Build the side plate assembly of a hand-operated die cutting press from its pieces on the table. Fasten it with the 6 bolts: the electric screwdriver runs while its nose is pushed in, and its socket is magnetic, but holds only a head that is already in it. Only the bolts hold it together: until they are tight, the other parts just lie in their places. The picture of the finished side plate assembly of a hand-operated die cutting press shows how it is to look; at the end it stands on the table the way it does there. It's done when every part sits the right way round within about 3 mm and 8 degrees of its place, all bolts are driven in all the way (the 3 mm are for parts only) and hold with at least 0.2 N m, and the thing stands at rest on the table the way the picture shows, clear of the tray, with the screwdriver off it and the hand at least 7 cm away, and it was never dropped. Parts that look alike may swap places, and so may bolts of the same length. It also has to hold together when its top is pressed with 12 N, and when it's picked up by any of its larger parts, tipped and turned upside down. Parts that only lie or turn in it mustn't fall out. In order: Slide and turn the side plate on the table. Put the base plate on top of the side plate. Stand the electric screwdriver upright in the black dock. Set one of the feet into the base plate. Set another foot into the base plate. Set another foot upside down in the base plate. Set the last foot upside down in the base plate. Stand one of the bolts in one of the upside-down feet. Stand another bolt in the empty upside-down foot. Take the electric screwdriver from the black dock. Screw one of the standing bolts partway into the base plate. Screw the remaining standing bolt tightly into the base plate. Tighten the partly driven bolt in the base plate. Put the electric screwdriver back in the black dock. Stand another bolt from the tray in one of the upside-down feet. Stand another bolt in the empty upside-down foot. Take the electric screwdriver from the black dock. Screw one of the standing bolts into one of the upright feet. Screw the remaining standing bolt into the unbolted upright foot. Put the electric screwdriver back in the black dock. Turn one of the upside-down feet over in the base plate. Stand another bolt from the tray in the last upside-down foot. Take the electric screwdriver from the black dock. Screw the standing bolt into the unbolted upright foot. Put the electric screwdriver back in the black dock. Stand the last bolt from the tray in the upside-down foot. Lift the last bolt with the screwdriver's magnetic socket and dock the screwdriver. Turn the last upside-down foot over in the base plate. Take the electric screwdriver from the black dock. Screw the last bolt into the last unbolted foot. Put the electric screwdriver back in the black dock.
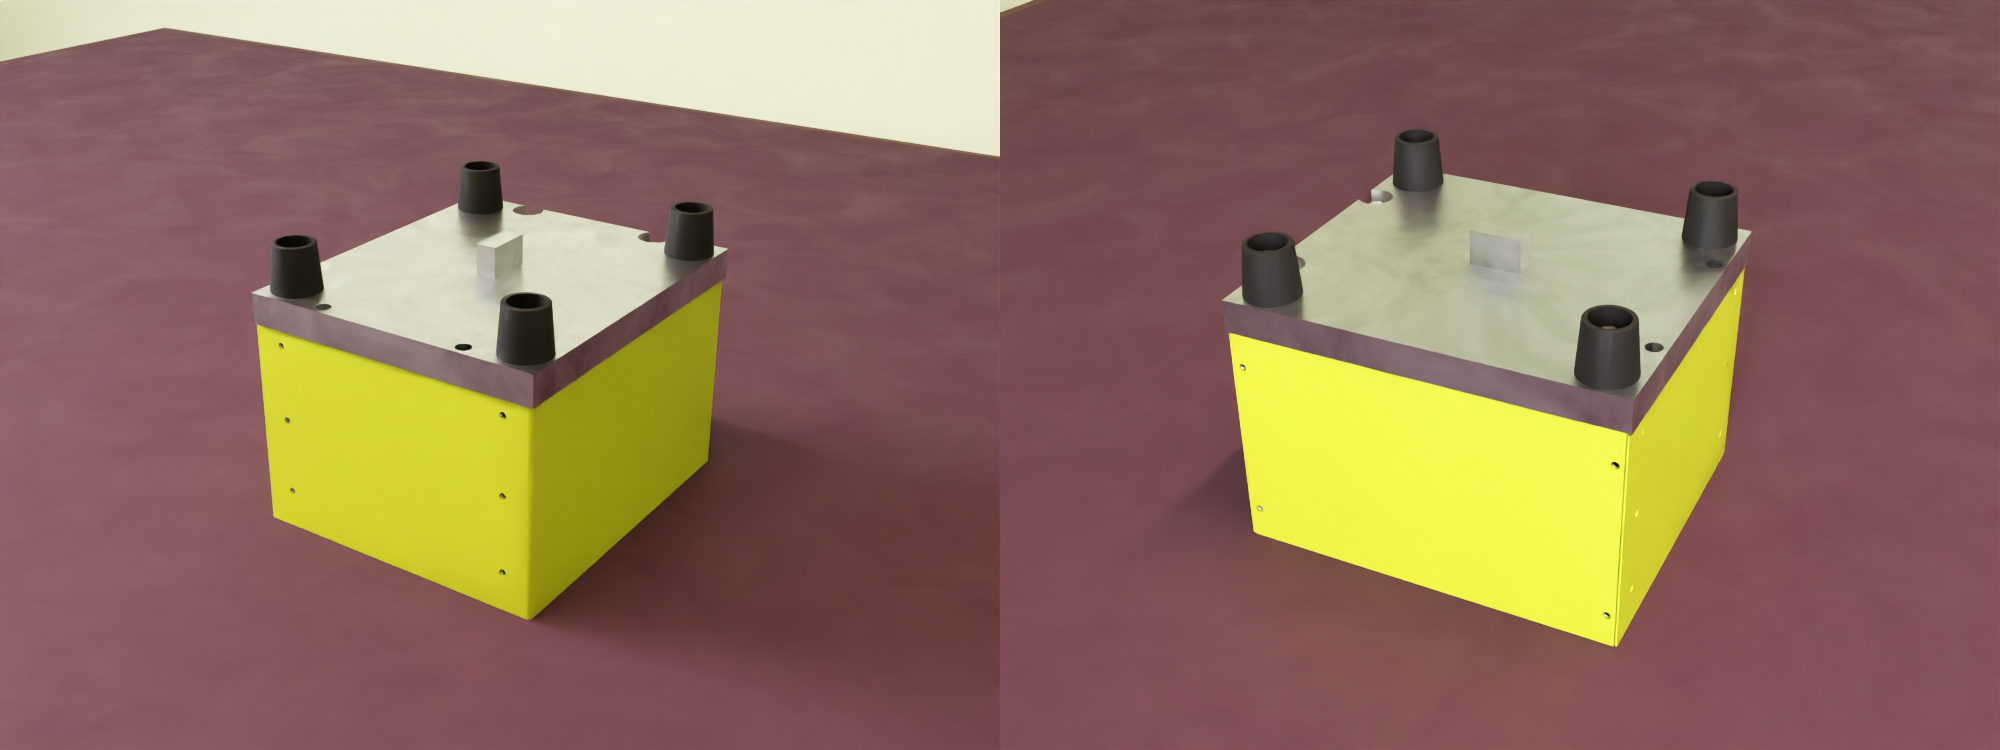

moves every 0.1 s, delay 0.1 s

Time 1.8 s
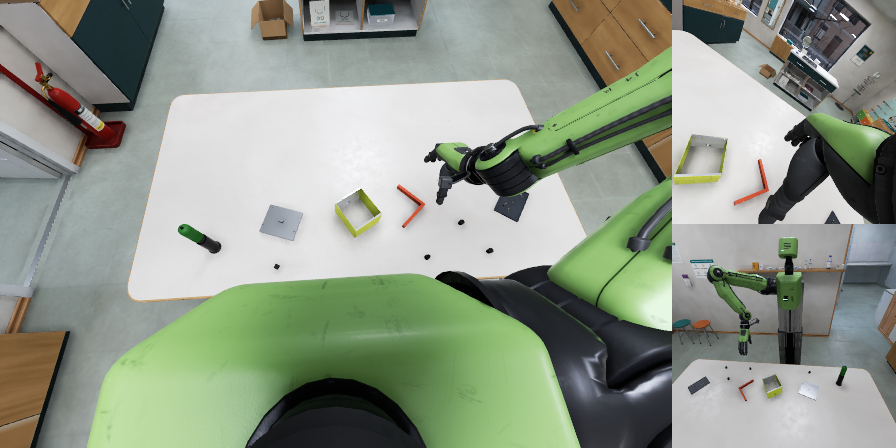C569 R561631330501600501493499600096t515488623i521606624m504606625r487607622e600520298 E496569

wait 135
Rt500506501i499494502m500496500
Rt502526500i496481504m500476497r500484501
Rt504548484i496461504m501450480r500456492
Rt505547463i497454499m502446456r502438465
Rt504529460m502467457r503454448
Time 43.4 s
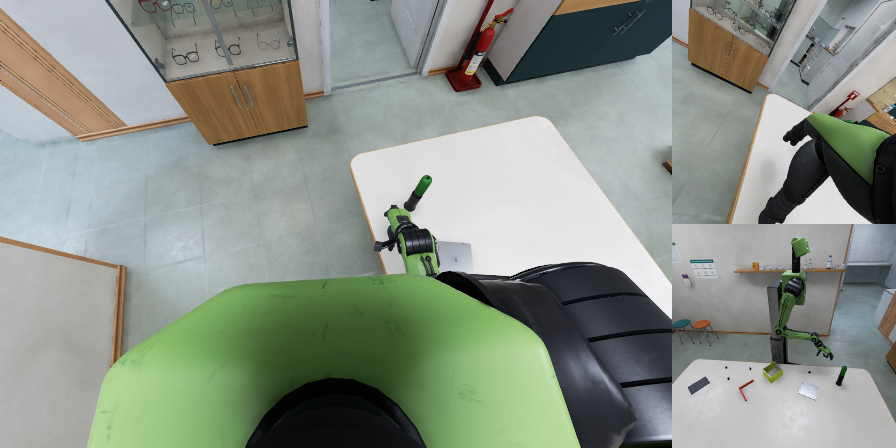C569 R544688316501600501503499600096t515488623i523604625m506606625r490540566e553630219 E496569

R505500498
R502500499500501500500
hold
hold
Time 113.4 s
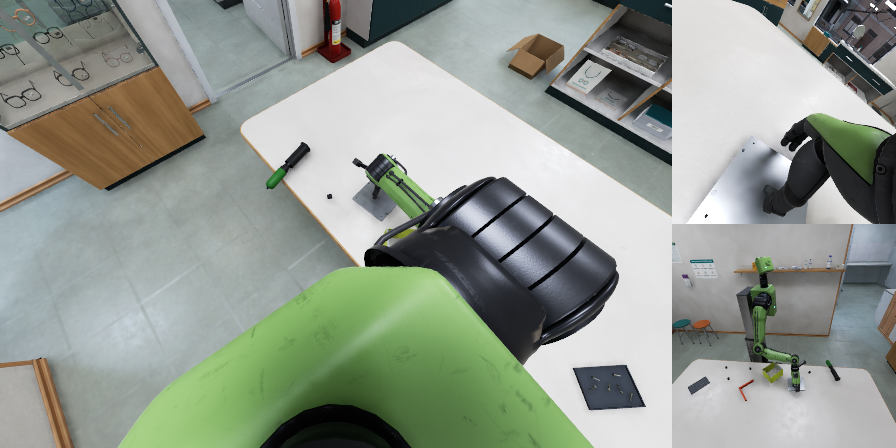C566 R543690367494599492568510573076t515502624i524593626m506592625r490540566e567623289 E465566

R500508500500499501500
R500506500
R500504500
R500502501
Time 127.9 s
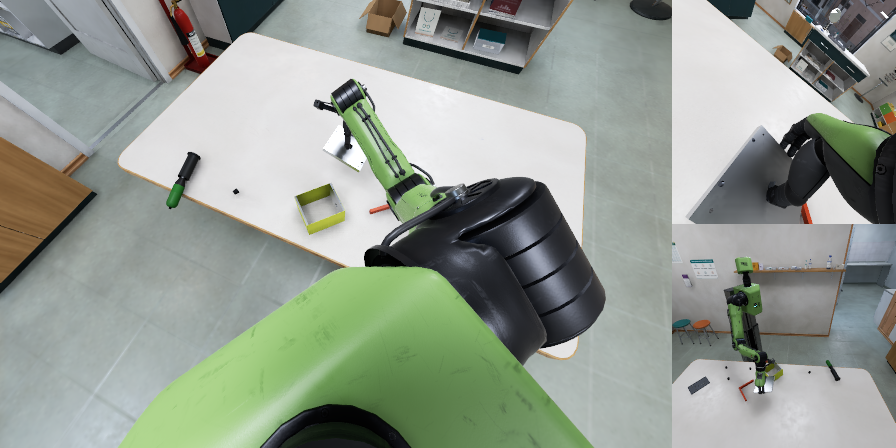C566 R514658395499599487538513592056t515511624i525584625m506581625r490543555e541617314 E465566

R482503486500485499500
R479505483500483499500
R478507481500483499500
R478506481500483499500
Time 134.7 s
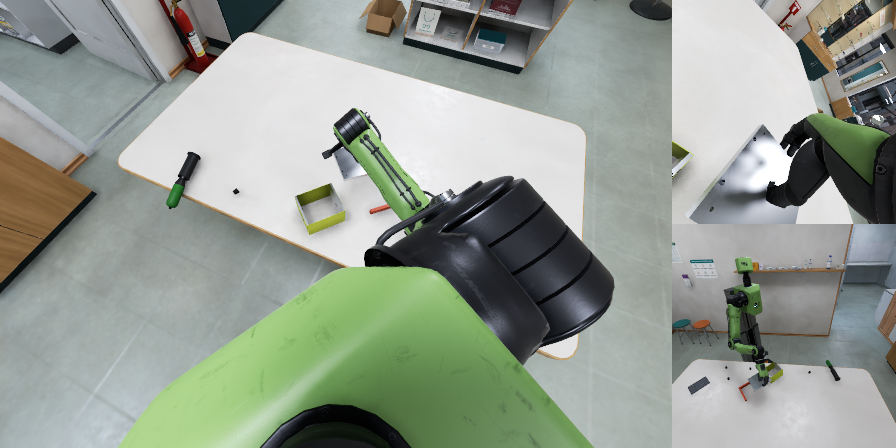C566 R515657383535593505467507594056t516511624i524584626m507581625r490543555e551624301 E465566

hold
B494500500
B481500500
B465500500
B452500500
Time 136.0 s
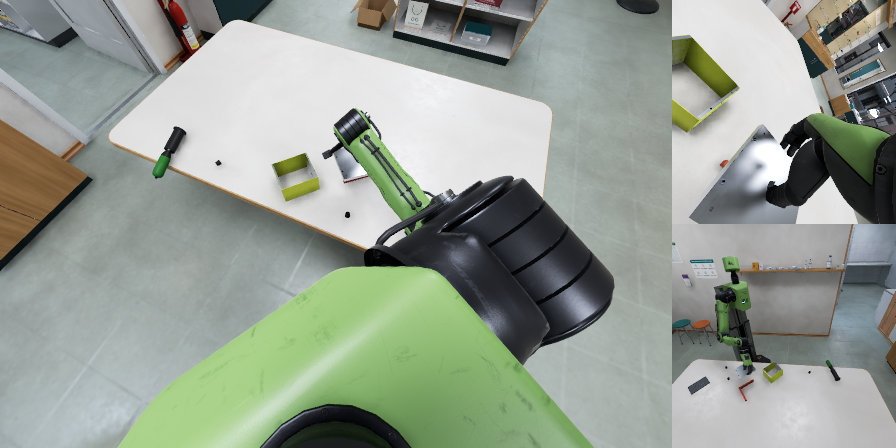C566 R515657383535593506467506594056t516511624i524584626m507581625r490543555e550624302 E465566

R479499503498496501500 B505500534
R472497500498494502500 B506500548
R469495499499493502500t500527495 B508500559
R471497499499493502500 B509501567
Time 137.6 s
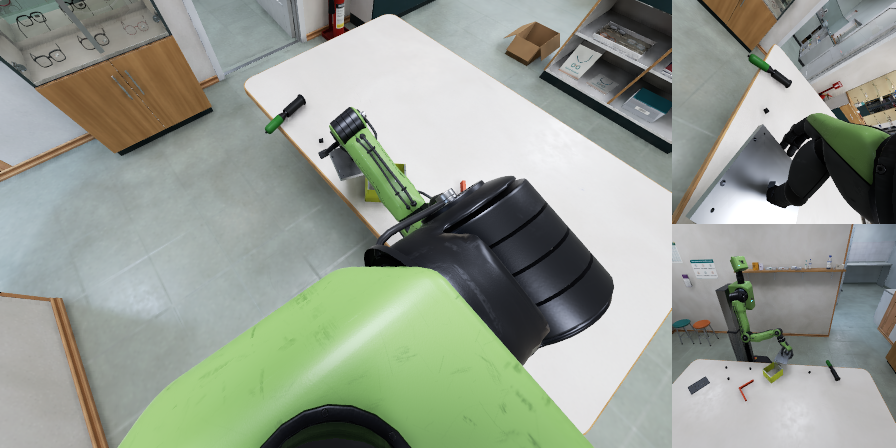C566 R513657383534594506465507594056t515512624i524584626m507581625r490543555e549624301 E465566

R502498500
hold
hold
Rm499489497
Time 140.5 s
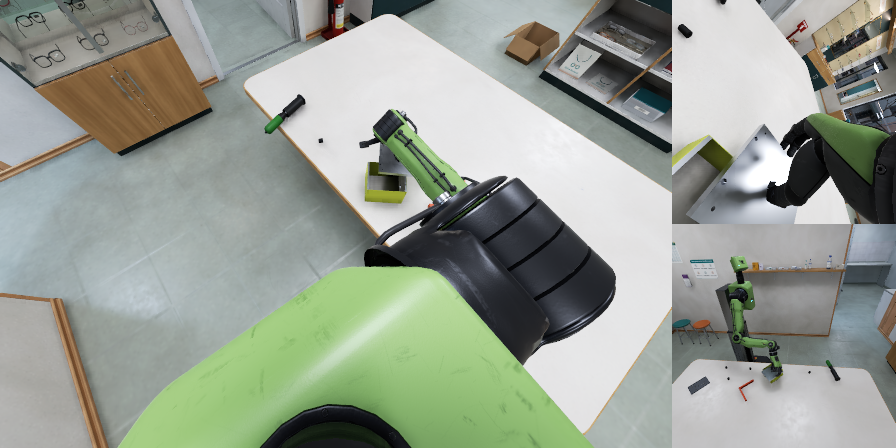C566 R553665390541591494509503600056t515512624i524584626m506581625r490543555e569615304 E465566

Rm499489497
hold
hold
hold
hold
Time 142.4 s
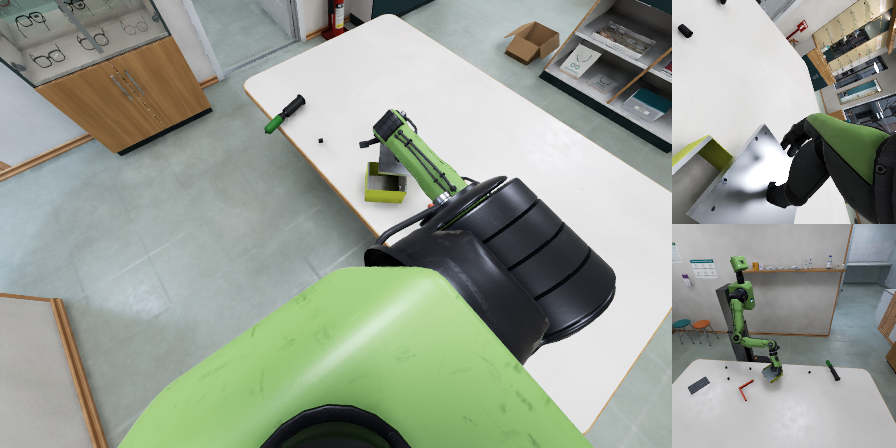C566 R553665390541591494509503600056t515511624i524584625m506580625r490543555e569615304 E465566

R492501493
R489502490498499501500
R486503486497499502500
R483503484497499502500
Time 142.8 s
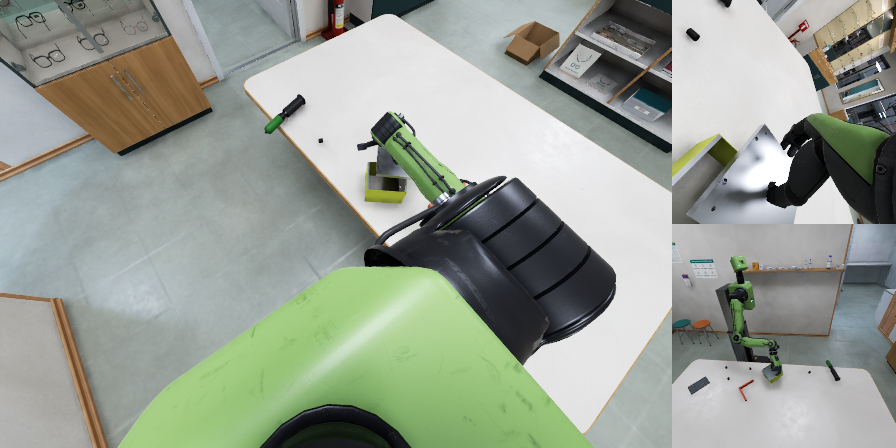C566 R551666388540591493508504600056t515511624i524584625m506580625r490543555e568616303 E465566

R484503484497498502500
R487504486498499502500
R490505489498499502500
R493506493t500527495
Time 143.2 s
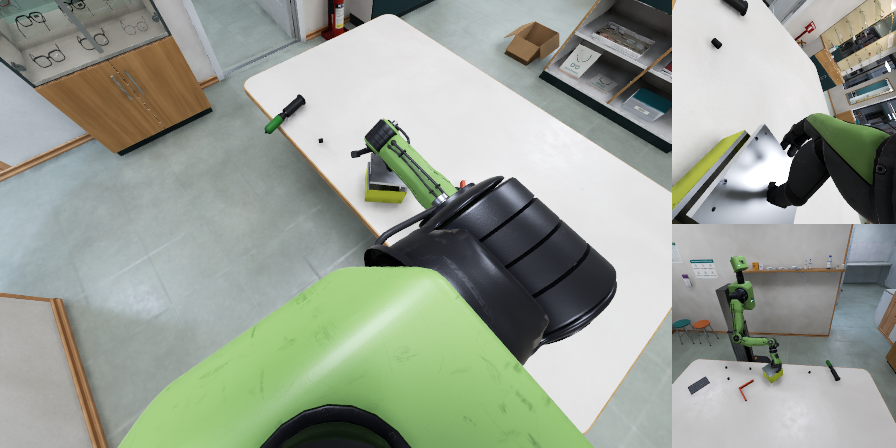C566 R545668382538592491506507600056t515511624i524584625m506581625r490543555e567618300 E465566

R496505497498500501500
R498503499
hold
hold
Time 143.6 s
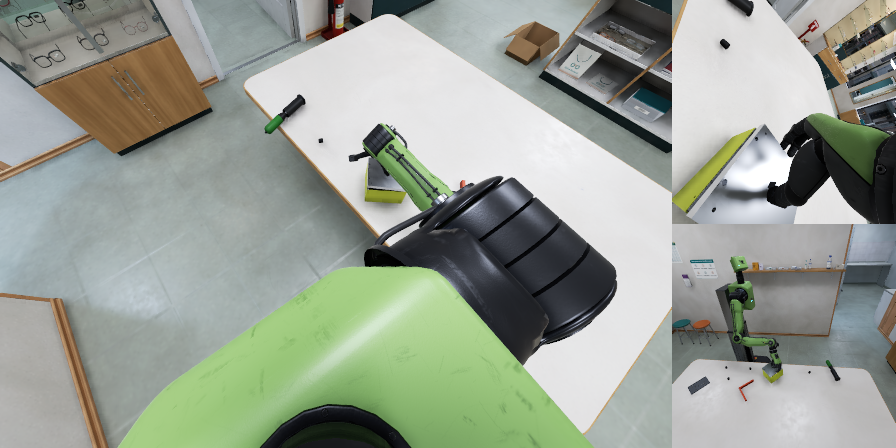C566 R544671380537593490506509599056t515512624i524584625m506581625r490543555e566619299 E465566

R499499499
hold
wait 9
R499499500
R499501501
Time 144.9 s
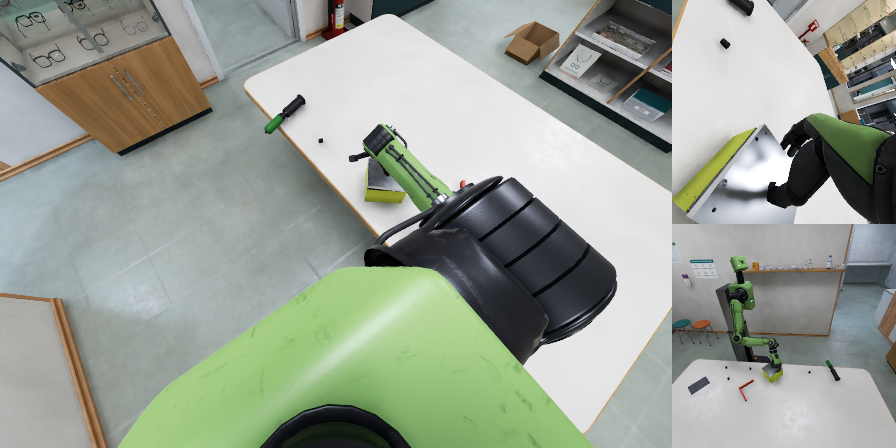C566 R544671380536593490506509599056t515512624i524584625m506581625r490543555e566620298 E465566

R499502501
R499502500
R499502499i499485499
R499502499
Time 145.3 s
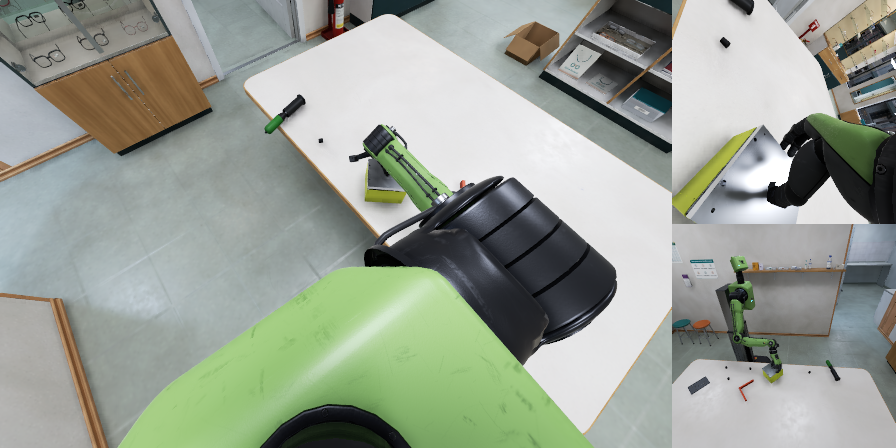C566 R544672380536593489506509599056t515511624i524584625m506581625r490543555e566620299 E465566

R499503499
R499503499499500501500
R498503500
R498503500
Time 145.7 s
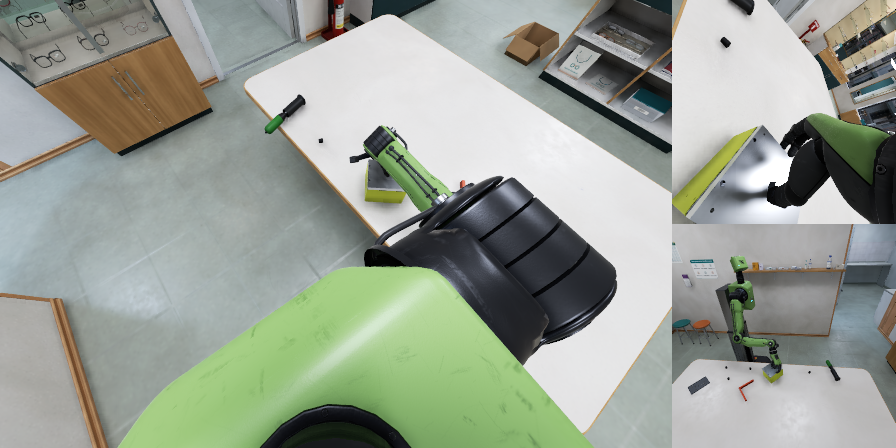C566 R544673381536593490506509599056t515511624i524584626m505581625r490543555e566620299 E465566

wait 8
Rm501489498
hold
hold
hold
hold
hold
hold
R497503499
R496503499
R495503498
hold
hold
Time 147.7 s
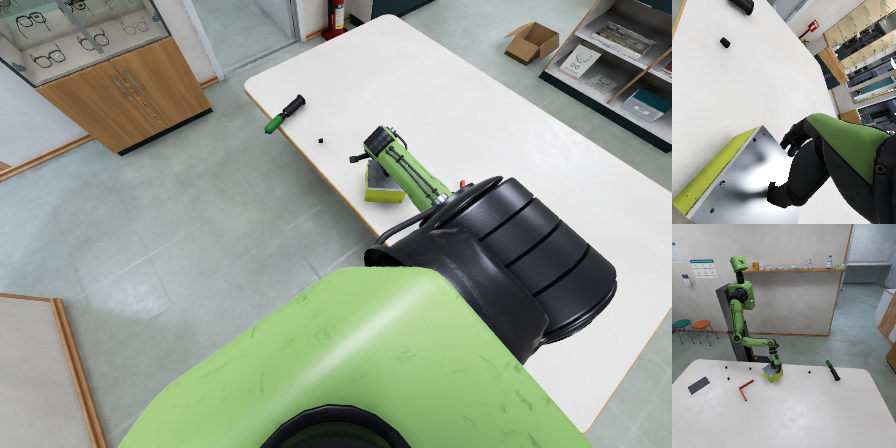C566 R544673380536593490506509599056t515512624i524584626m506581625r490543555e566620299 E465566

hold
hold
hold
hold
hold
R496503499
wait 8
R497505499t501519498i499489500m500492499
Rt500506500i500497500m500498500
Rt500499500i500501500m500501500
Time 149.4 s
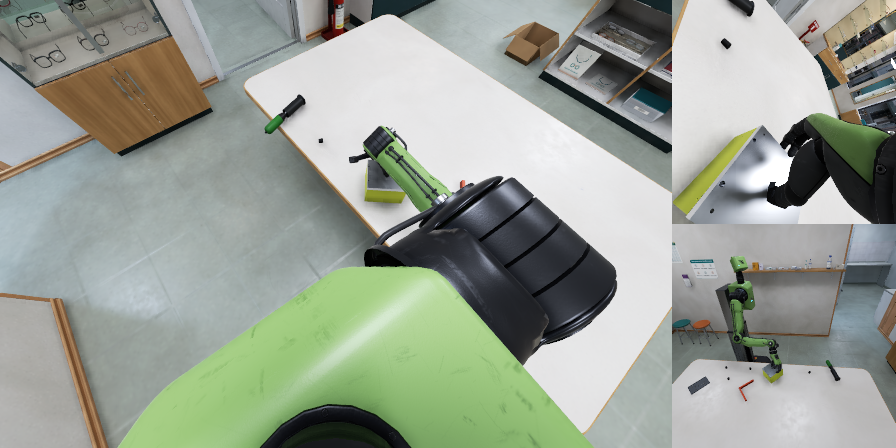C566 R544673380535593490506508599057t515511624i524584626m505581625r490543555e566620299 E465566

R497504499t500498500i500502500m500503500
Rt500497500i500503500m500504501
Rt500496500i500504500m501506501r500500501
Rt500492500i500508500m501510501r500498505
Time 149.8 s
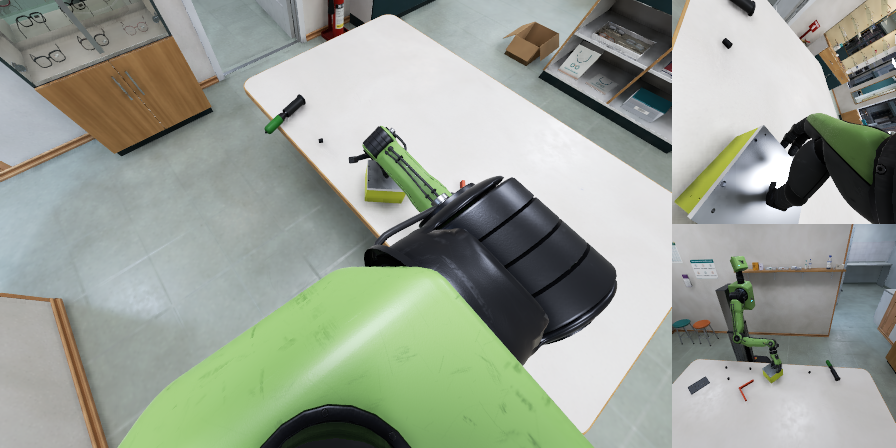C566 R543673380535593489505509599063t514508624i524588626m505584625r490543555e565620299 E465566

Rt501493500i500505500m502510500r500499505
Rt502494500i500501500m501504500r500499505
Ri500498500r500499506
Rt502499500m500498500
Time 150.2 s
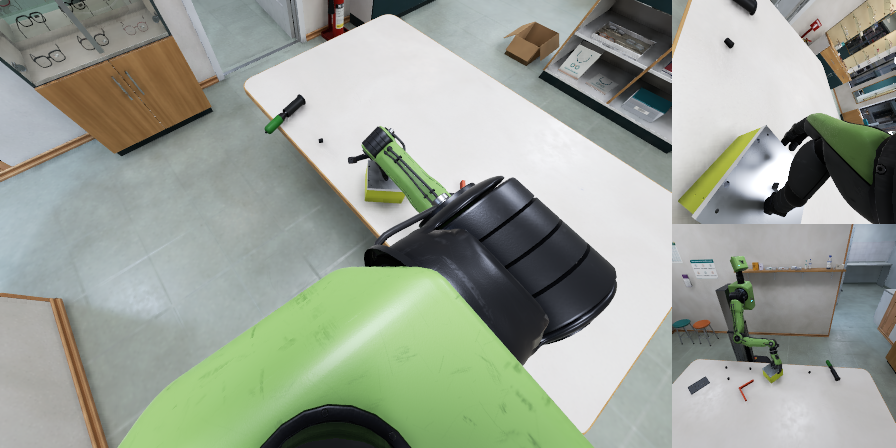C566 R543674380535593489506510599078t514500624i524593626m507593625r490541561e565620299 E465566

hold
Rt502501500r500500501
Rr500500501
Rt502502500
R500500500
Rt502503500
Rt502503500
Rt502503500
hold
Rt502503501
hold
Rt502504501
hold
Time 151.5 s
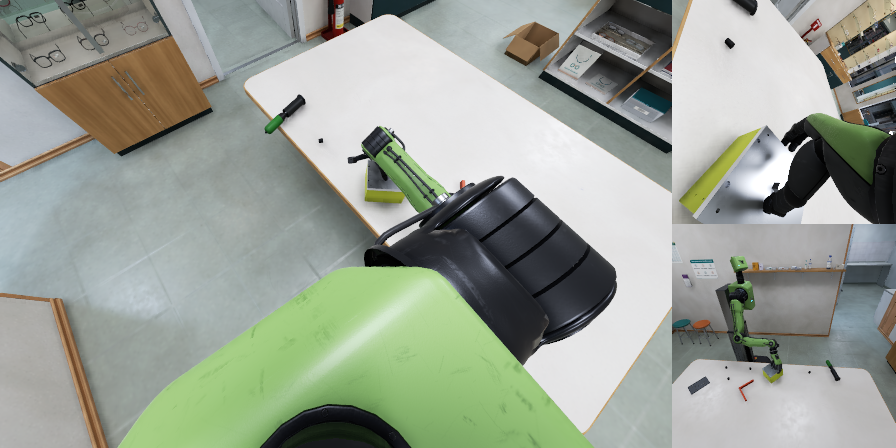C566 R542674380535593488505510599075t515502624i524592626m507592625r490540566e564620299 E465566

R501501500501500500500
hold
hold
Rt503504500
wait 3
R502499500
R502497500t504505501
R502494500
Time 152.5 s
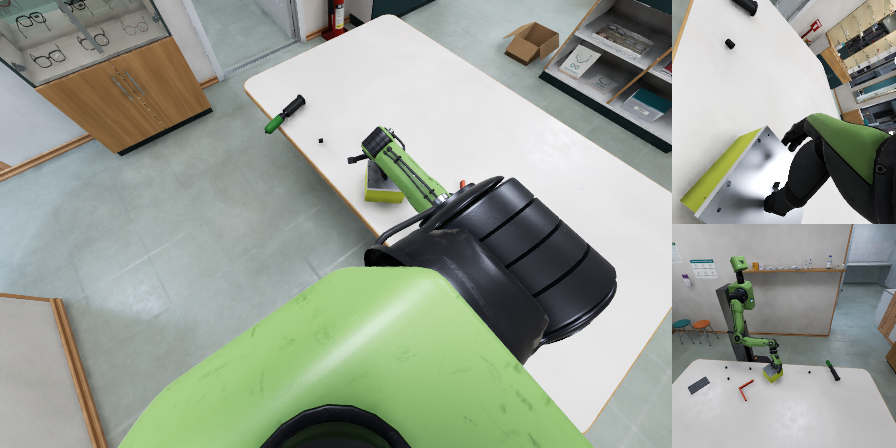C566 R542673380535593489505510599074t515503624i524592626m507592625r490540566e565620299 E465566

R501490500501500499500t502502500
R500484500501501498500t498498500
R499480499500501498500t497496500
R498480500500501498500
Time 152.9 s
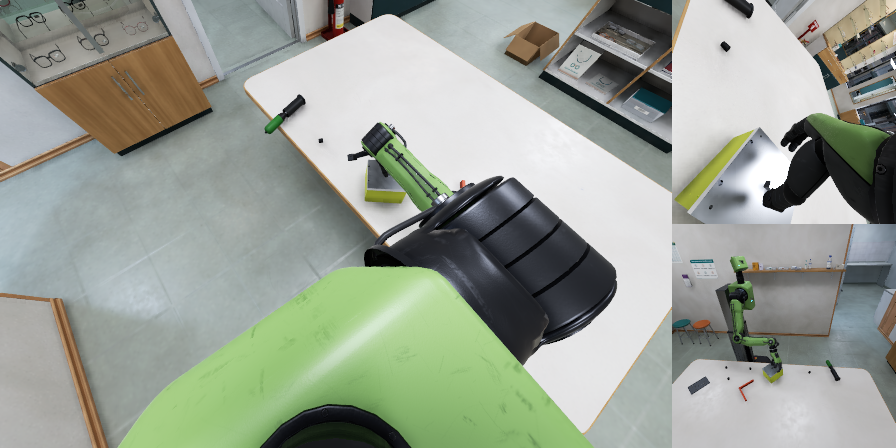C566 R543668380537592490506509599072t517505625i524592626m507592625r490540566e566620299 E465566

R499484500
R499490500500500499500
hold
R500499500
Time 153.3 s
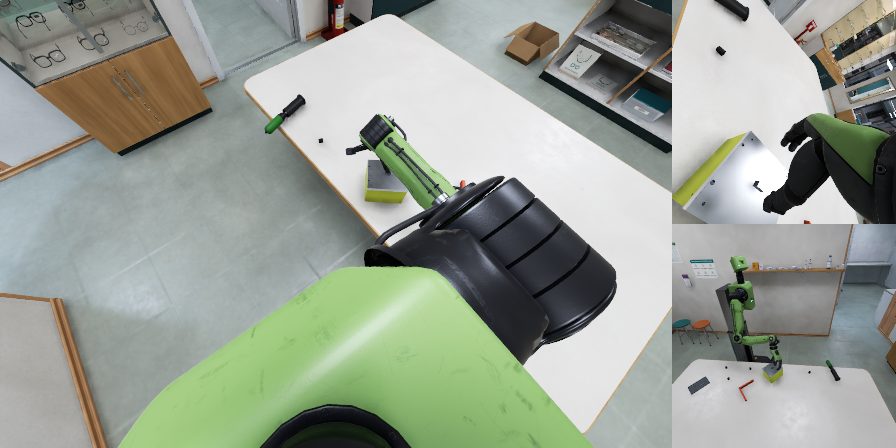C566 R542663379538592489507509599075t515502625i524592626m507592625r490540566e566618300 E465566

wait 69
E501500
E513496
E536490
E557485
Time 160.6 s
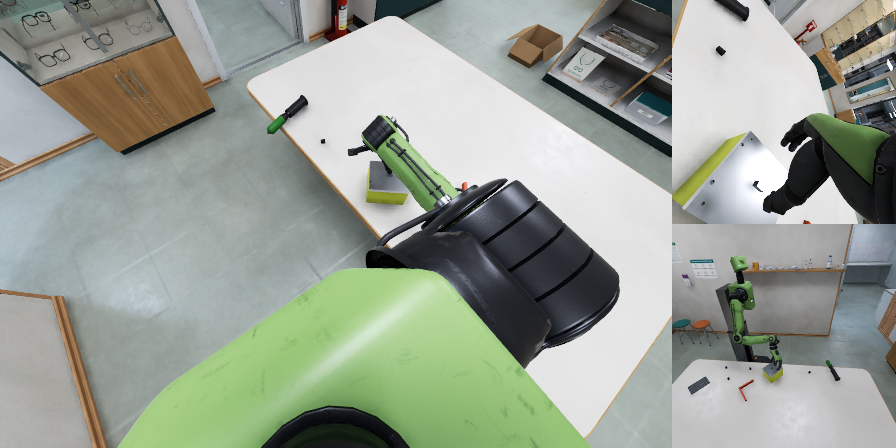C566 R546663378538592488510509599075t515502625i524592626m507592625r490540566e568619299 E466566

E560484
E542489
hold
hold
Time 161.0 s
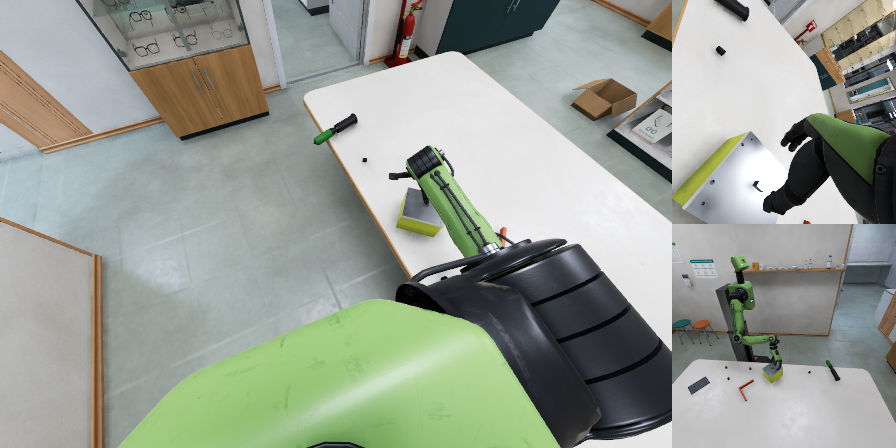C563 R576664364535592480531509595075t515502625i524592626m507592625r490540566e580619281 E479562

hold
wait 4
Rt500499500i499502500m499495499
Rt500495500i497506500m498481492
Rt500490499i494511499m499459474
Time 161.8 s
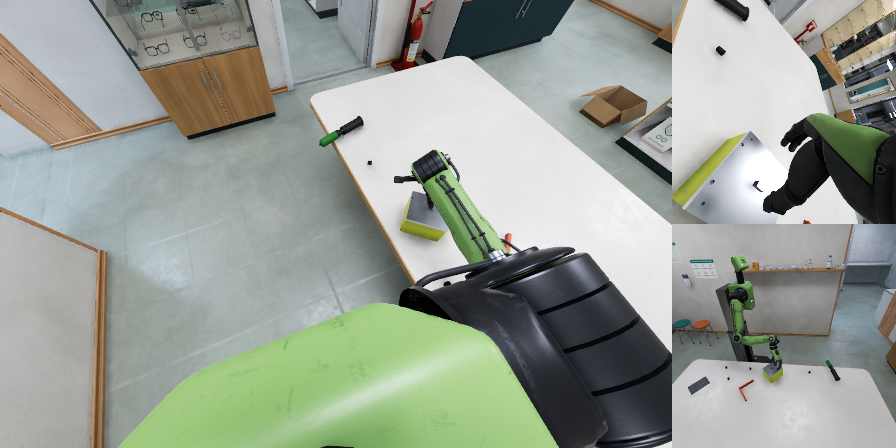C562 R578664363535592480532509594074t515502625i524592626m506590625r490540566e581619280 E480562

Rt500488498i494511498m500460459
Rt500491498i498507498m498475462
Ri498504499m500492479
Ri497501500m501498493
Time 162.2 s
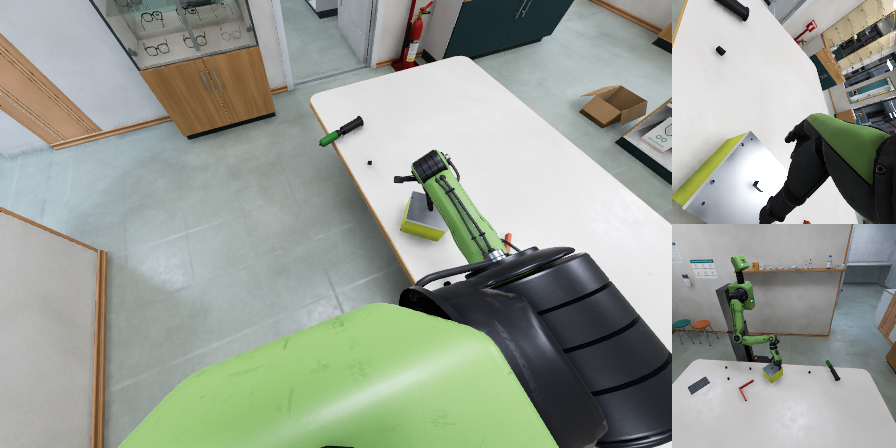C562 R578664363535592480532509594070t515490623i518604624m505545585r490540566e581619280 E480562

Rt500499500m501500495
hold
R500499500
R500494500e500494500
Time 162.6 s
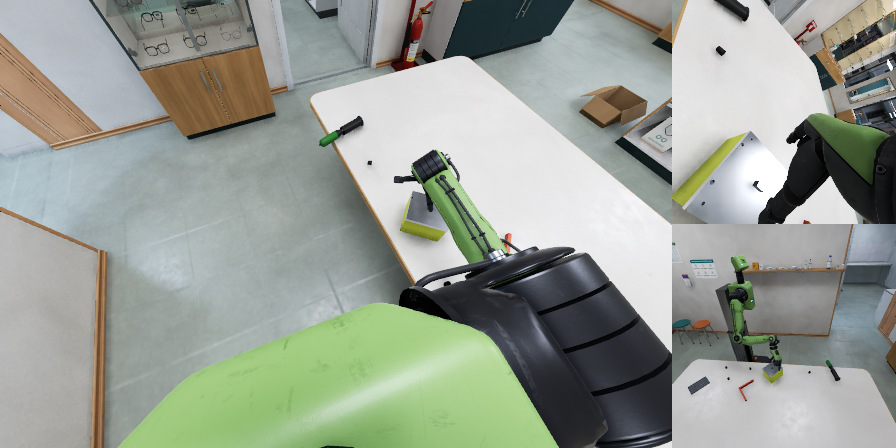C562 R578664363535592480532509594071t515488623i516604624m506544575r490540566e581619280 E480562

R500485500e500486500
R500479500e500479500
R500478499e500478500
R500482499e500481499
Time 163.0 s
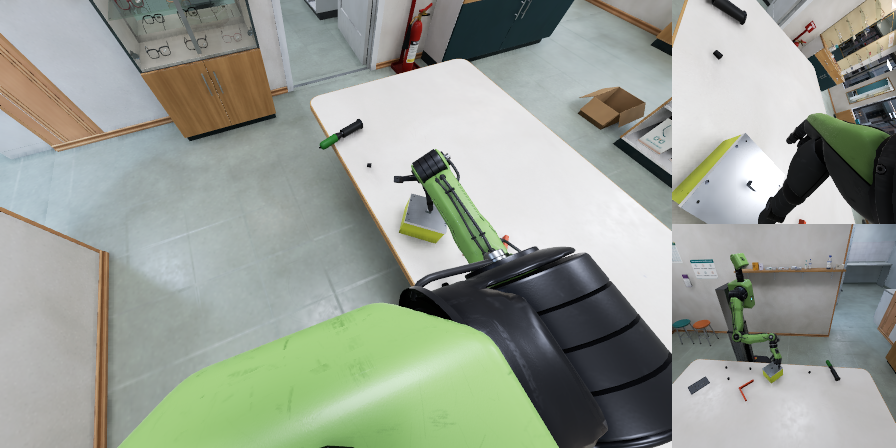C562 R578663363535592480532509594071t515488623i516603625m506544574r490540566e581619280 E480562

R500490500
R500497500
hold
hold
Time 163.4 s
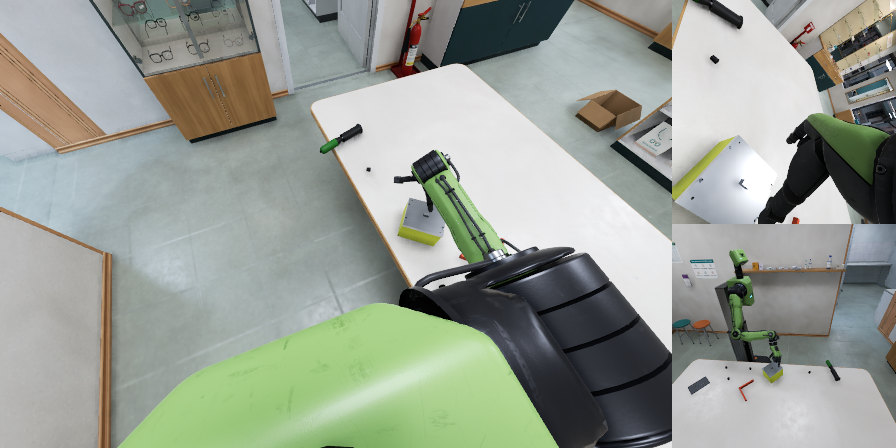C562 R578664363535592480532509594071t515488623i516603625m506544574r490540566e581620280 E480562

hold
hold
hold
B503500501
R499499500 B507500501
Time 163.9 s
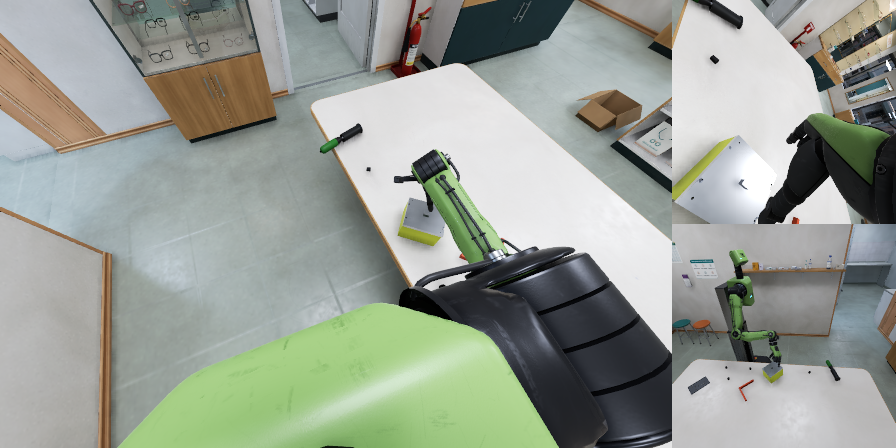C562 R578663363535592480532509594071t515488623i516603625m506544574r490540566e581619280 E480562

R498500502 B512500502
B515500503
R498500502 B519500505
R498500501 B523500506
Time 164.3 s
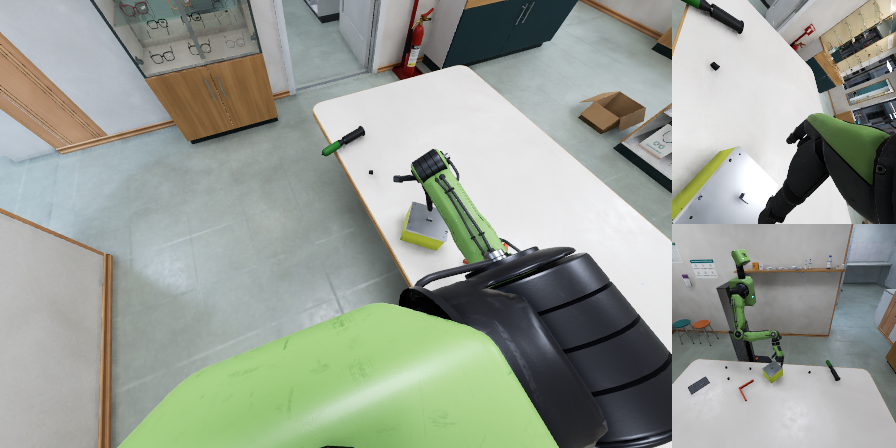C562 R578663363534592480532509594071t515488623i516603625m506544574r490540566e581620279 E480562

R497500501500499500500 B527500506
B530500506
R498500502 B534500507
R498500502500500500500 B538500508
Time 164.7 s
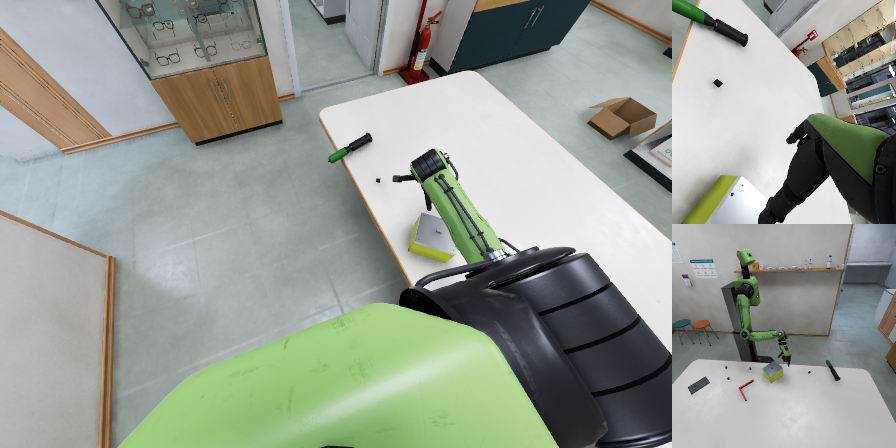C562 R577663363534592480531509595071t515488623i516603625m506544574r490540566e581620279 E480562

B541500509
R498500501500500500500 B544501510
R498500501 B548501510
R498500501500499500500 B551501509
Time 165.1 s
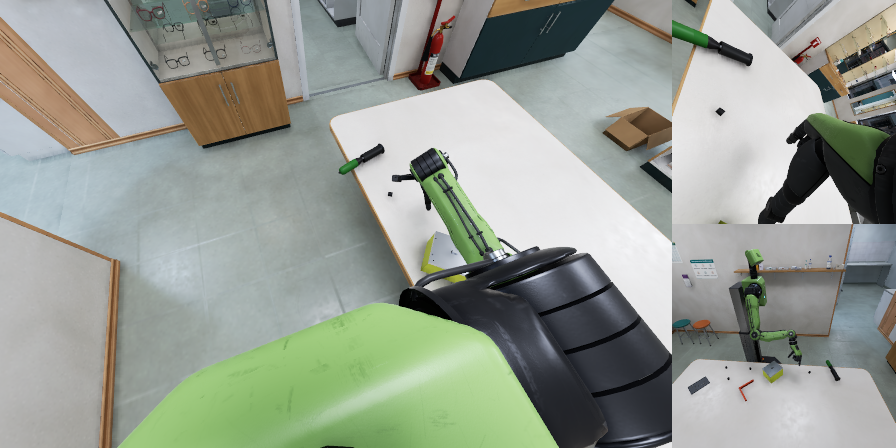C562 R576663364534592480531509595071t515488623i516603625m506544574r490540566e581620278 E480562

R500500501 B554500509
R500500500500500500500 B556501511
R499500500 B559501512
R497500501 B562501512
